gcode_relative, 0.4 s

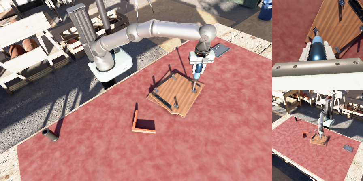R 667 307 195, 1 -1 -100, -65 -76 0, 32. Base. Camera 1001 -239 808, -57 27 -77, 58 80 -15

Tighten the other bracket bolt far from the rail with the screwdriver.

G91 G1 X2.0 Y-1.2 Z2.9 A0.0 B0.0 C0.0 S1.3
